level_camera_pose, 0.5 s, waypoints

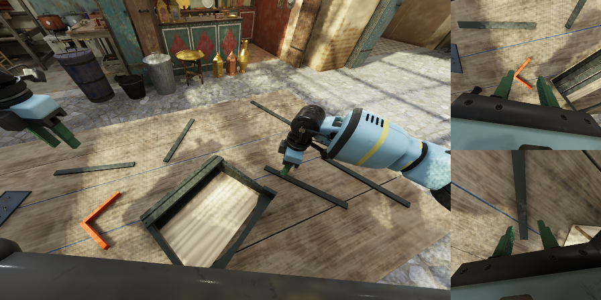R 222 461 321, 0 100 -1, -38 0 -93, 46. L -415 276 267, 0 100 1, 100 0 -7, 46. Base. Head 4 49. Camera 534, 0 75 66, 100 0 0
R555615330500600499462500407046 L396569317500600501600500493046 B500500500 E500500

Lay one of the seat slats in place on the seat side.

R550624333501600500447500415046 L396569317500600500600500493046
